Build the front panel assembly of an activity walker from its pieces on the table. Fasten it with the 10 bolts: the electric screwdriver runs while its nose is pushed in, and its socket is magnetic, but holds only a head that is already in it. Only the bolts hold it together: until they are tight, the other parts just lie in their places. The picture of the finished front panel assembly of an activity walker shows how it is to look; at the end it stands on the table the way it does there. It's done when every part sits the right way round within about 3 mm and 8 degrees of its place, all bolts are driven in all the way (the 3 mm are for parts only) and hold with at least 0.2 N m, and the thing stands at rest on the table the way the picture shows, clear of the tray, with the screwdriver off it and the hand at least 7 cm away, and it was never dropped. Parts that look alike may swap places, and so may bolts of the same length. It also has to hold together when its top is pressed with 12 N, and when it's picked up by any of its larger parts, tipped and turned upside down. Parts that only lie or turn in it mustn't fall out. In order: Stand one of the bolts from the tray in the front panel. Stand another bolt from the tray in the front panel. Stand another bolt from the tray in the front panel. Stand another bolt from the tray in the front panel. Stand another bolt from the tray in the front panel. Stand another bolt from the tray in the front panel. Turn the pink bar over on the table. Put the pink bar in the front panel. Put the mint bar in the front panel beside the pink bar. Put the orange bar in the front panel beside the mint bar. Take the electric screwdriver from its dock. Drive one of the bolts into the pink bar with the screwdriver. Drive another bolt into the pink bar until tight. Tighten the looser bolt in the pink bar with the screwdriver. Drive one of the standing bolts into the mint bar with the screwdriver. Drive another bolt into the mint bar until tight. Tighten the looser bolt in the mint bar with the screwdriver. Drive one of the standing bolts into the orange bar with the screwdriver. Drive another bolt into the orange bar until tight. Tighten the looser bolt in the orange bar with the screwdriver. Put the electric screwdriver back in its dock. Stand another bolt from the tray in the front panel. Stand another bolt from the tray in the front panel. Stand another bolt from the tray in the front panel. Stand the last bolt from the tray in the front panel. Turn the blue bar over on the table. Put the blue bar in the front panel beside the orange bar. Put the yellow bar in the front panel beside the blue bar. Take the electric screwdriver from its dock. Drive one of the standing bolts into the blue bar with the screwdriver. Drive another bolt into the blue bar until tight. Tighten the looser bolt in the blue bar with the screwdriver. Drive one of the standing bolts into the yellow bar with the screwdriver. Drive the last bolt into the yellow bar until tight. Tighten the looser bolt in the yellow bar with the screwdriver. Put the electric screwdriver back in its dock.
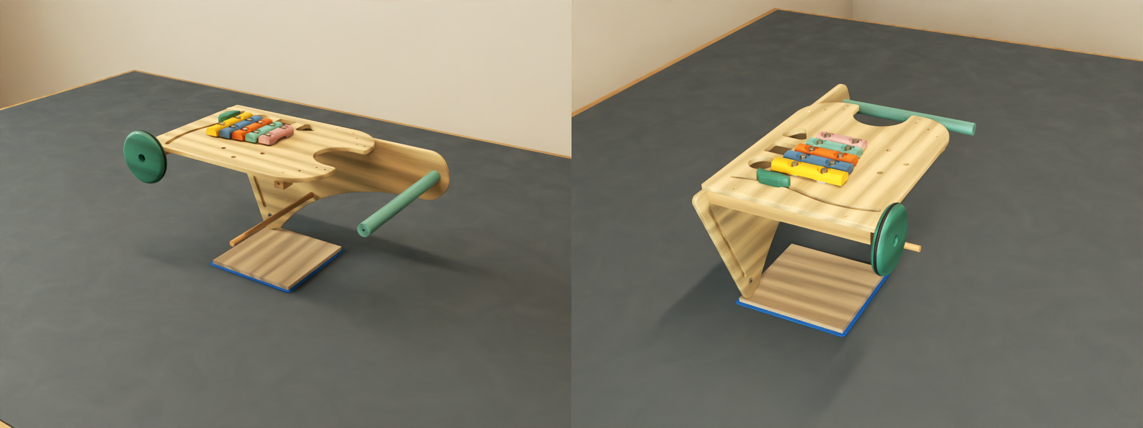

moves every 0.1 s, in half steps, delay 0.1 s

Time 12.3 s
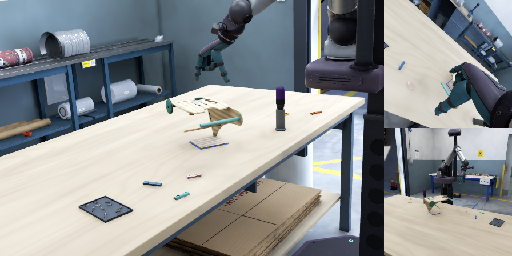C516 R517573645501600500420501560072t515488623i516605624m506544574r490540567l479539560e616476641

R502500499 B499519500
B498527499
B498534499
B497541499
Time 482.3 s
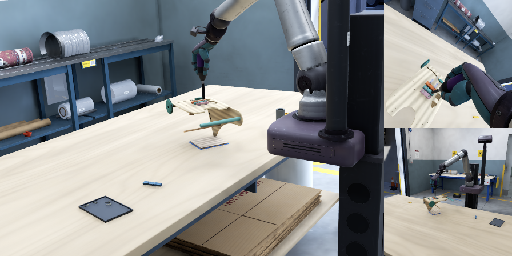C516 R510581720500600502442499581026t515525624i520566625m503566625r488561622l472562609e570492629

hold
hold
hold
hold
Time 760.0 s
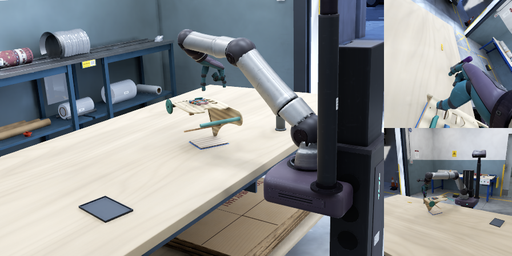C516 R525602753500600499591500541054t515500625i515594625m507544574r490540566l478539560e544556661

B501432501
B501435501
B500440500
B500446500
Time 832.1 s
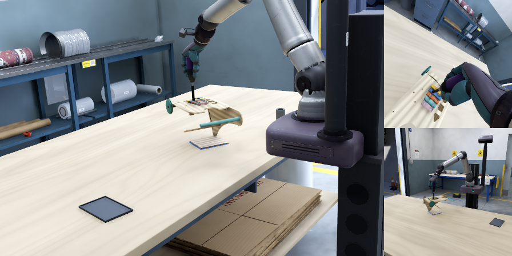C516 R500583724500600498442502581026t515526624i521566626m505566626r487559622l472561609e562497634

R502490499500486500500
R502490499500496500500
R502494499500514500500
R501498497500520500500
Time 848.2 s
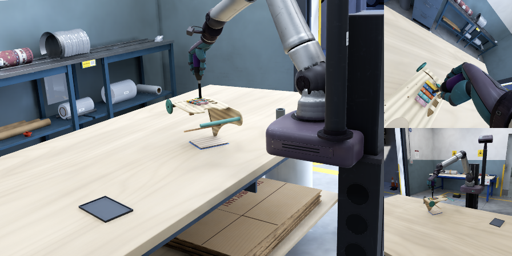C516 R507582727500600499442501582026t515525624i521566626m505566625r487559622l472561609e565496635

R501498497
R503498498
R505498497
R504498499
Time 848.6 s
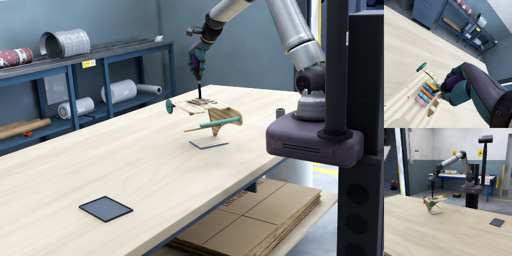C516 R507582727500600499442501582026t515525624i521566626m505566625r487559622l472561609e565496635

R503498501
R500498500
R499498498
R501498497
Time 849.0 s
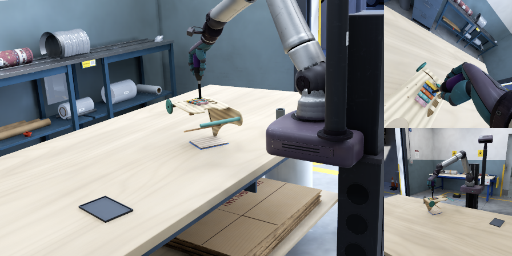C516 R507582727500600499442501582026t515525624i521566626m505566625r487559622l472561609e564496635

hold
R503500498
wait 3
Rt504535486
hold
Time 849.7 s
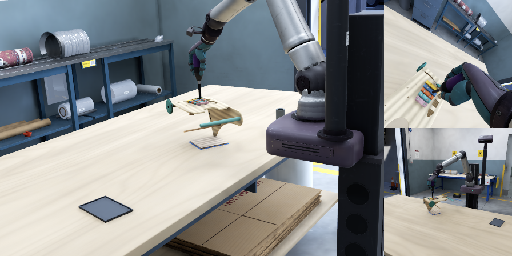C516 R507582727500600499442500582026t515525624i521566626m505566625r487559622l472561609e564496635

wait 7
R502502499
R502504499
R500506500
R500508500
R500508500
R502508499m500489496
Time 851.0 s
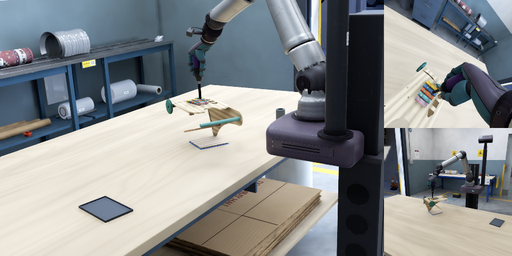C516 R506583727500600499442501582026t515525624i521566626m505566625r487559622l472561609e564496635

R502508499
hold
hold
hold
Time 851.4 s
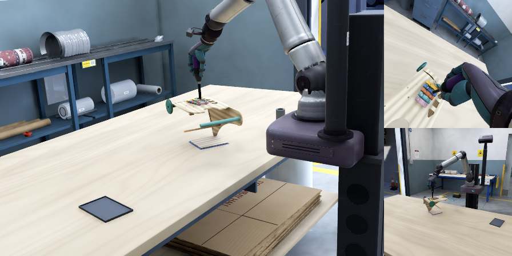C516 R506583727500600499442501582026t515525624i521566626m504566625r487559622l472561609e564497635

hold
hold
R503508498
hold
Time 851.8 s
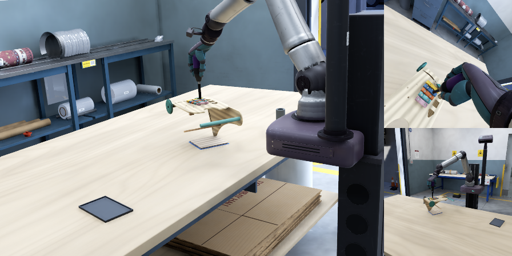C516 R506583727500600499442501582026t515525624i520566626m504566625r487559622l472561609e564497635

hold
R503506501
hold
hold
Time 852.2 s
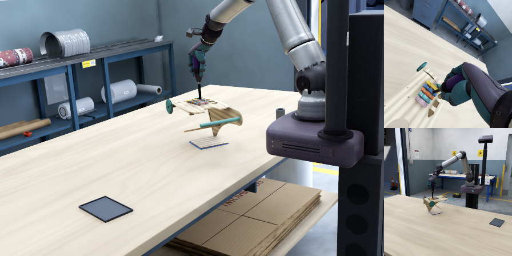C516 R506583727500600499442501582026t515525624i520566626m504566625r487559622l472561609e564497635

R503506498
hold
hold
hold
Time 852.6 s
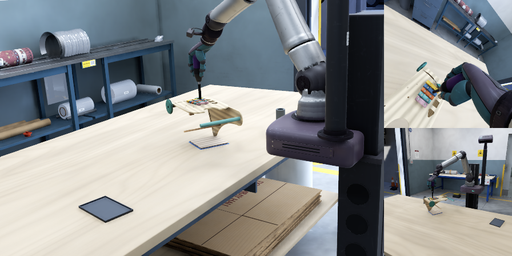C516 R506583727500600499442501582026t515525624i520566626m504566625r487559622l472561609e564497636

R502508499
hold
hold
hold
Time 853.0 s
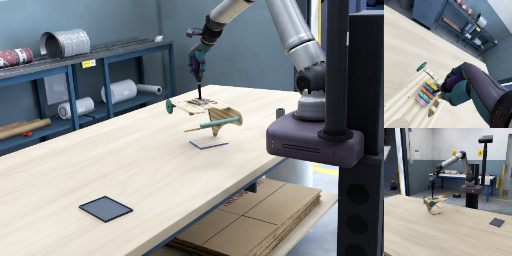C516 R506584727500600499442501582026t515525624i520566626m504566625r487559622l472561609e564497636

hold
hold
hold
hold
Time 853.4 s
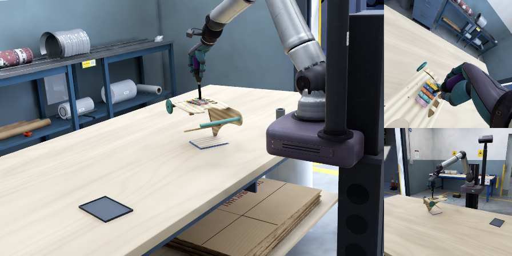C516 R506584727500600499442501582026t515525624i520566626m504566625r487559622l472561609e564497636

hold
hold
hold
hold
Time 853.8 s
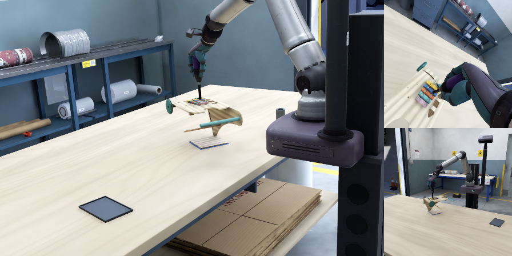C516 R506584727500600499442501582026t515525624i520566626m504566625r487559622l472561609e564497636

R503506498
hold
hold
hold
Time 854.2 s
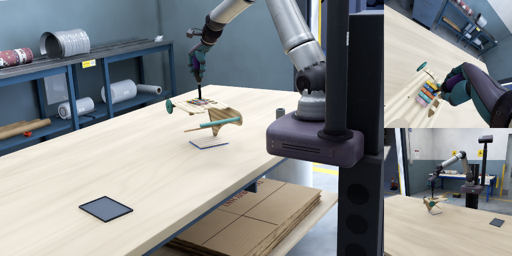C516 R506584727500600499442501582026t515525624i520566626m504566625r487559622l472561609e564497636

hold
R502506499
hold
R503508501
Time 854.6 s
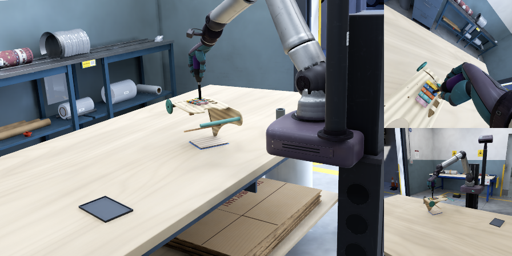C516 R506584727500600499442501582026t515525624i520566626m504566625r487559622l472561609e564497636

hold
R503508498
hold
hold
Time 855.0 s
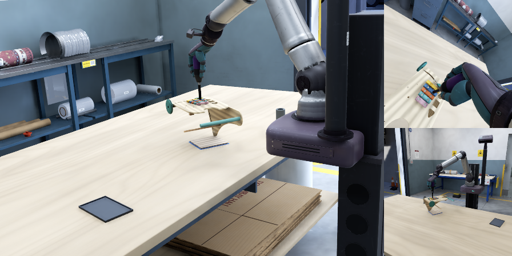C516 R506584727500600499442501582026t515525624i520566626m504566625r487559622l472561609e564497636

hold
hold
hold
hold
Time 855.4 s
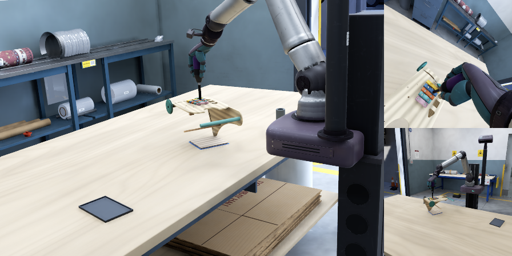C516 R506584727500600499442500582026t515525624i520566626m504566625r487559622l472561609e564497636

hold
hold
hold
Rt510536486i499479492m500487495
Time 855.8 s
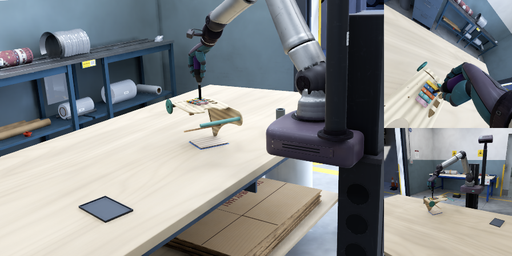C516 R506584727499600499442500581026t507525624i521564625m505567626r487559622l472561609e564497636

Rt517536486i499481493
Rt516536486
Rt510536486m501488496
Rt506536486i498478492m501489496
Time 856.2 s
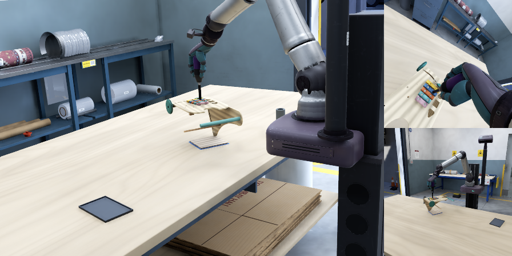C516 R507584728499600499442500581026t517525624i522566626m504565625r487559622l472561609e564497636

Rt504536486
hold
Rt503536486
hold
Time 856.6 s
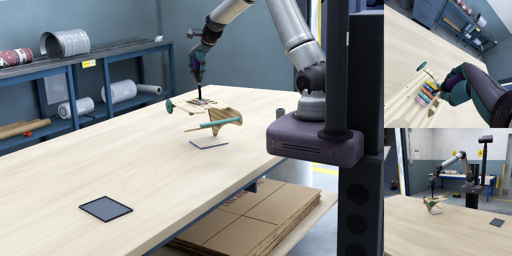C516 R507584727500600499442500582026t517525624i520566626m504565625r487559622l472561609e564497636

hold
R503500498
R502494499
R502492499t503536486
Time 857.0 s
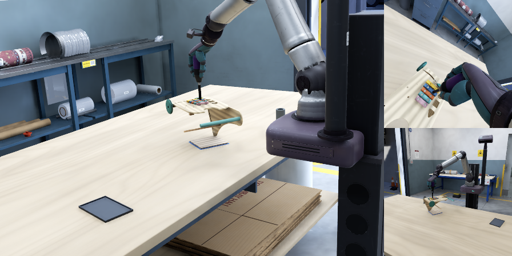C516 R507584727500600499442500582026t517525624i520566626m504565625r487559622l472561609e564497635

R502492499
R502492499498496501500
R502490499500490500500t502536486
R502490499500486500500
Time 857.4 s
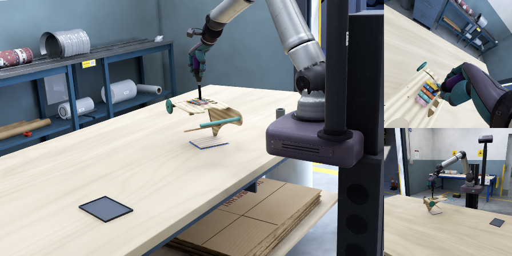C516 R506583727500600499441501581026t517525624i520566626m504565625r487559622l472561609e564497635

hold
R502492499500504500500
R502496499498520501500
hold
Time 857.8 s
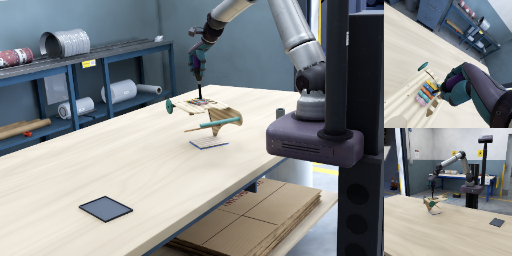C516 R507583728500600499439501579026t516525624i520566626m504566625r487559622l472561609e566496637

R501498497500506500500
R503496498
hold
hold
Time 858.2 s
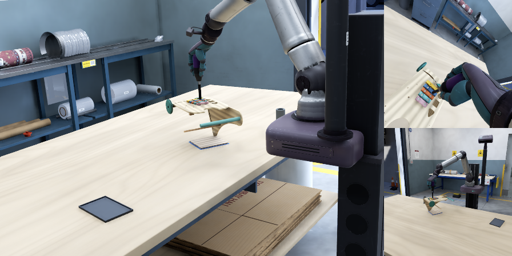C516 R507583727500600498443501582026t516525624i520566626m504566625r487559622l472561609e564496635

Rt502535486
hold
hold
hold
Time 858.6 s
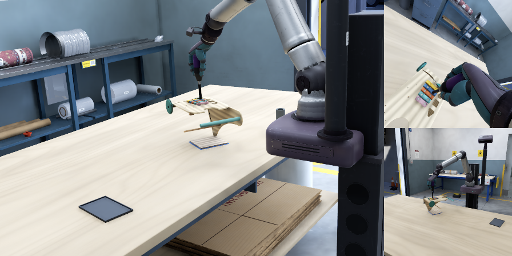C516 R507583727500600498443501582026t515525624i520566626m504566625r487559622l472561609e564496635

R498492497
R488480493
R478472488
R468478485501500502500
R467490483
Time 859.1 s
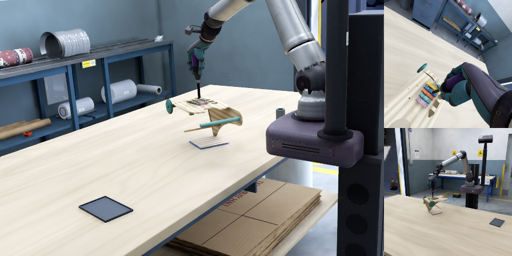C516 R505581727500600498443501582026t515525624i520566626m504566625r487559622l472561609e564496634

R477498487
R487498492t502535486
hold
hold
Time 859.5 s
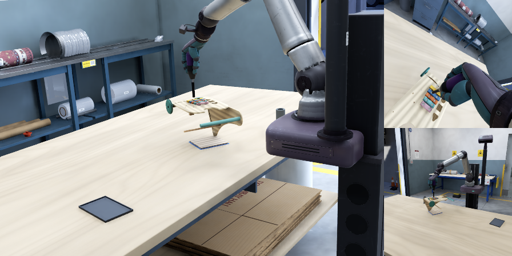C516 R500580725499600499443501582026t515525624i520566626m504566625r487559622l472561609e562496633

hold
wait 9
R500500500
R499506498
R499510498
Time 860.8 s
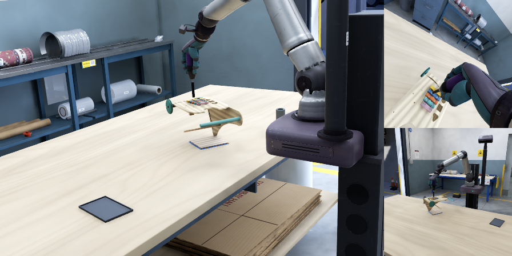C516 R500580724499600499443501582026t515525624i520566626m504566625r487559622l472561609e562496633

R502510499
R502508499
R502506499
R502506499
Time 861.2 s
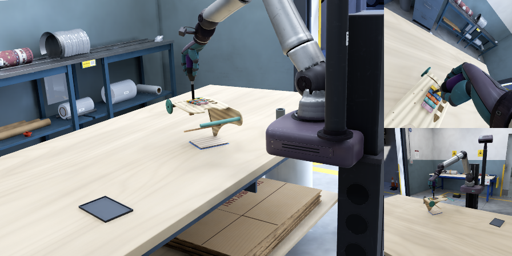C516 R500582725499600499443501582026t515525624i520566626m504566625r487559622l472561609e561497634

R502506499
hold
R502504499
R502504499
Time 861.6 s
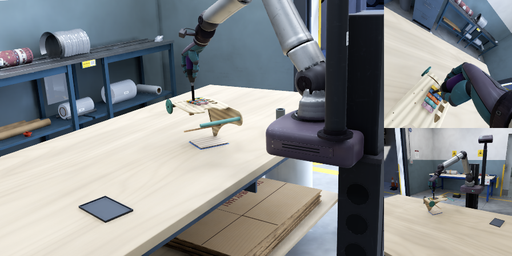C516 R500583724499600499443501582026t515525624i520566626m504566625r487559622l472561609e561497634

hold
R502506499
R502506499
R502508499
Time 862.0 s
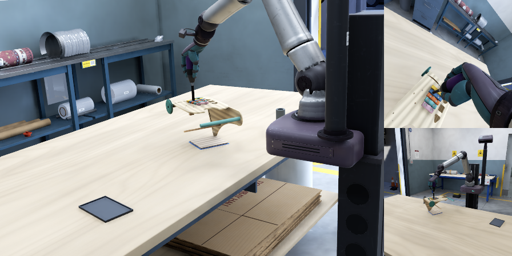C516 R499583725499600499443501582026t515525624i520566626m504566625r487559622l472561609e561497634

hold
R502508499
hold
R502508499
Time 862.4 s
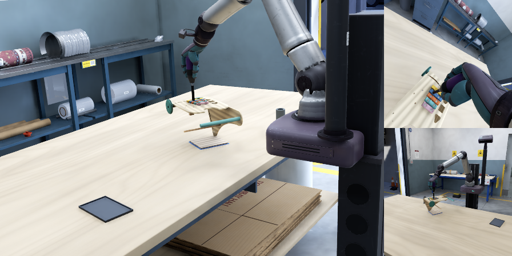C516 R499584725499600499443501582026t514525624i520565626m504566625r487559622l472561609e561498634

R502508499
hold
hold
R503508498
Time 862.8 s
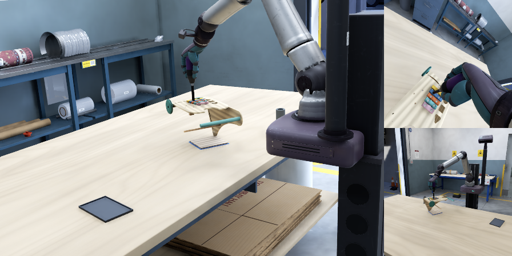C516 R499584725499600499443501582026t514525624i520565626m504566625r487559622l472561609e560498634

hold
hold
hold
hold
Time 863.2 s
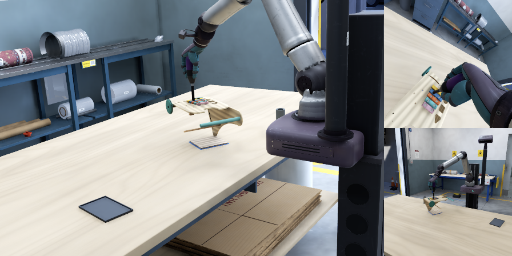C516 R499584725499600499443501582026t514525624i520565626m504566625r487559622l472561609e560498634

R503508498t504536487
hold
hold
hold
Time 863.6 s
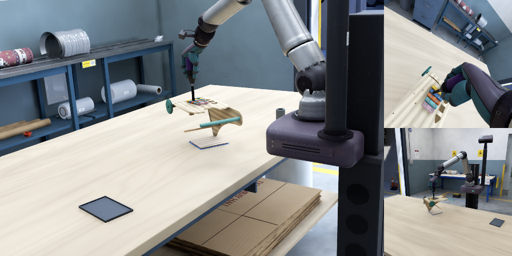C516 R499584724499600499443500582026t514525624i520565626m504566625r487559622l472561609e560498634

hold
hold
Rt505536486
Rt517536487i499482493m500486495
